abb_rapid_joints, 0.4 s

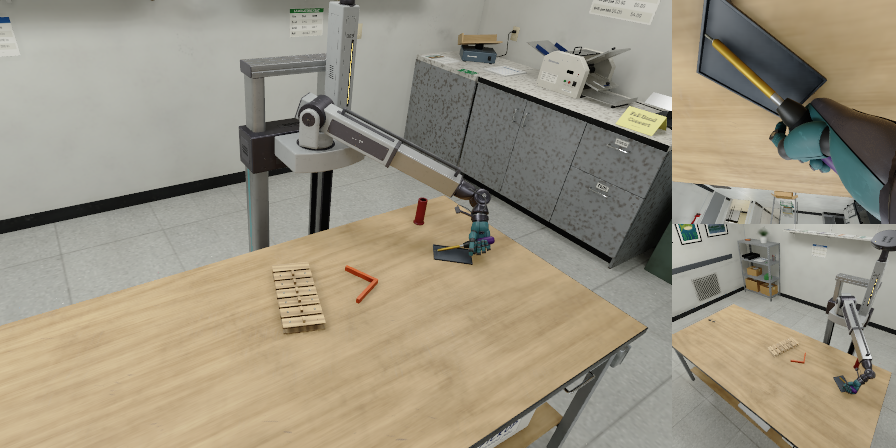R joints -39 72 255 -51 -65 -74, 735 317 816, 73 -67 -11, 4 21 -98, 0, tips 34 65 102, 19 31 74, 5 29 74, -8 26 68, -20 28 66. Torso joints 675. Base. Camera 1592 -908 1815, -69 47 -55, 52 85 6
MoveAbsJ [-38.8,72.2,254.6,-50.5,-65.4,-73.7], vmax, fine, tool0;
g_MoveTo 0.0;
Set_thumb [34.5,65.3,101.6];
Set_index [19.0,31.4,73.6];
Set_middle [5.4,28.9,73.9];
Set_ring [-8.0,26.1,68.3];
Set_little [-19.6,27.8,66.2];
Set_torso [675.0];
Set_base [0.0,0.0,0.0];

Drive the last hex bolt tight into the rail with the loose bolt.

MoveAbsJ [-38.7,72.2,251.9,-50.3,-65.2,-73.7], vmax, fine, tool0;
Set_thumb [31.6,68.5,100.1];
Set_index [19.8,31.2,68.5];
Set_middle [5.4,28.7,73.7];
Set_ring [-8.3,26.8,64.2];
Set_little [-16.9,28.8,51.2];
Set_base [0.0,0.1,0.0];
